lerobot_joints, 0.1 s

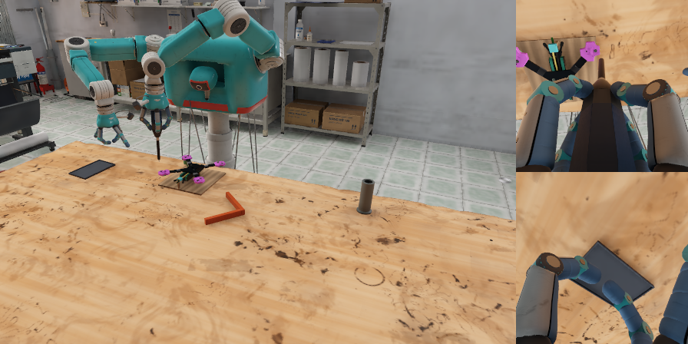R joints 78 64 -90 112 -95 69 -105, 415 -261 100, 0 0 -100, 98 -17 0, 7, tips 0 -10 111, 97 0 108, 0 10 111, -96 0 109. L joints 122 23 -123 79 -33 55 0, 475 17 224, -6 -12 -99, 66 -75 5, 27, tips 0 20 122, 20 0 121, 0 -20 122, -20 0 122. Torso joints 443. Base. Camera 1450 790 635, -83 -34 -44, -38 93 0
{"right_j1.pos": 77.7, "right_j2.pos": 63.8, "right_j3.pos": -90.3, "right_j4.pos": 112.2, "right_j5.pos": -95.2, "right_j6.pos": 68.5, "right_j7.pos": -105.2, "right_grip.pos": 6, "right_thumb_x.pos": 0.0, "right_thumb_y.pos": -10.3, "right_thumb_z.pos": 111.0, "right_index_x.pos": 96.5, "right_index_y.pos": 0.0, "right_index_z.pos": 108.1, "right_middle_x.pos": 0.0, "right_middle_y.pos": 10.2, "right_middle_z.pos": 110.7, "right_ring_x.pos": -96.2, "right_ring_y.pos": 0.0, "right_ring_z.pos": 108.5, "left_j1.pos": 122.0, "left_j2.pos": 23.4, "left_j3.pos": -122.5, "left_j4.pos": 78.7, "left_j5.pos": -32.9, "left_j6.pos": 54.7, "left_j7.pos": -0.3, "left_grip.pos": 21, "left_thumb_x.pos": 0.0, "left_thumb_y.pos": 20.0, "left_thumb_z.pos": 121.5, "left_index_x.pos": 20.4, "left_index_y.pos": 0.0, "left_index_z.pos": 121.5, "left_middle_x.pos": 0.0, "left_middle_y.pos": -20.1, "left_middle_z.pos": 121.9, "left_ring_x.pos": -19.7, "left_ring_y.pos": 0.0, "left_ring_z.pos": 121.8, "t1.pos": 442.7, "forward.pos": 0.0, "left.pos": 0.0, "turn_left.pos": 0.0}

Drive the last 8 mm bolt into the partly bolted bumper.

{"right_j1.pos": 77.8, "right_j2.pos": 64.0, "right_j3.pos": -89.8, "right_j4.pos": 112.6, "right_j5.pos": -95.0, "right_j6.pos": 68.9, "right_j7.pos": -105.2, "right_grip.pos": 6, "right_thumb_x.pos": 0.0, "right_thumb_y.pos": -9.7, "right_thumb_z.pos": 111.1, "right_index_x.pos": 96.6, "right_index_y.pos": 0.0, "right_index_z.pos": 108.0, "right_middle_x.pos": 0.0, "right_middle_y.pos": 9.6, "right_middle_z.pos": 110.8, "right_ring_x.pos": -96.1, "right_ring_y.pos": 0.0, "right_ring_z.pos": 108.6, "left_j1.pos": 124.8, "left_j2.pos": 19.9, "left_j3.pos": -126.6, "left_j4.pos": 80.9, "left_j5.pos": -35.0, "left_j6.pos": 52.4, "left_j7.pos": 3.4, "left_grip.pos": 9, "left_thumb_x.pos": 0.0, "left_thumb_y.pos": -4.4, "left_thumb_z.pos": 106.1, "left_index_x.pos": -14.6, "left_index_y.pos": -3.0, "left_index_z.pos": 96.5, "left_middle_x.pos": 1.0, "left_middle_y.pos": 15.9, "left_middle_z.pos": 95.9, "left_ring_x.pos": 15.3, "left_ring_y.pos": -3.0, "left_ring_z.pos": 95.8, "t1.pos": 439.7, "forward.pos": 0.0, "left.pos": 0.0, "turn_left.pos": 0.0}
